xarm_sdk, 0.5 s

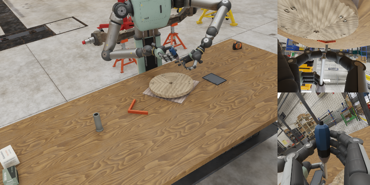R 565 -16 1037, 86 49 16, 50 -72 -49, 25, tips 0 -23 145, 23 20 147, 0 19 146, -23 19 146. L 547 77 891, 21 -78 -59, 97 25 1, 7, tips 0 13 129, 23 -99 132, 0 -11 130, -23 -94 137. Base. Camera 2112 -591 1801, -83 17 -53, 27 96 -11
right.set_servo_cartesian([564.6, -16.4, 1036.9, -72.2, -59.0, -75.8])
right.set_gripper_position(167)
right.move_thumb(0.0, -23.0, 144.8)
right.move_index(23.0, 19.6, 146.6)
right.move_middle(0.0, 19.5, 146.0)
right.move_ring(-23.0, 19.3, 145.9)
left.set_servo_cartesian([547.3, 76.6, 891.0, 179.1, 53.8, 103.8])
left.set_gripper_position(45)
left.move_thumb(0.0, 13.4, 128.9)
left.move_index(23.0, -98.8, 132.5)
left.move_middle(0.0, -10.9, 130.2)
left.move_ring(-23.0, -93.8, 136.6)
base.move(0.0, 0.0, 0.0)

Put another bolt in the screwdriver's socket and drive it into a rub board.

right.set_servo_cartesian([571.3, -55.9, 1052.0, -70.9, -64.3, -72.5])
right.set_gripper_position(68)
right.move_thumb(0.0, 8.8, 129.9)
right.move_index(23.0, 2.3, 140.4)
right.move_middle(0.0, 1.3, 139.0)
right.move_ring(-23.0, 0.0, 138.6)
left.set_servo_cartesian([557.4, 141.9, 881.7, 191.6, 47.9, 120.4])
left.set_gripper_position(66)
left.move_thumb(0.0, 14.3, 128.8)
left.move_index(23.0, -102.2, 129.2)
left.move_middle(0.0, -12.9, 130.3)
left.move_ring(-23.0, -100.1, 131.8)
base.move(0.1, -0.1, 0.0)
